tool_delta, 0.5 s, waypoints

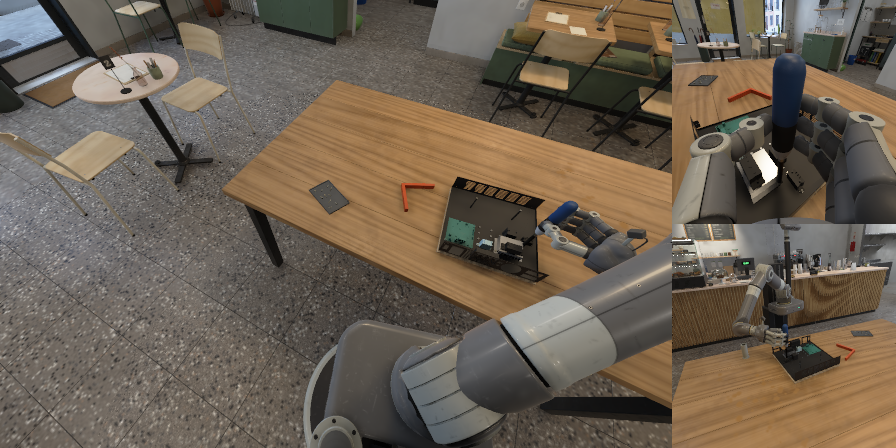R 628 611 414, -50 18 85, 86 0 51, 25, tips 0 -24 176, 30 24 177, 0 25 177, -30 24 178. Base. Head 12 56. Camera 788, 0 83 56, 100 0 0

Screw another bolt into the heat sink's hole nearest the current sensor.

R503500500500500500485t500523491i500489496m500488496r500485494 B500500500
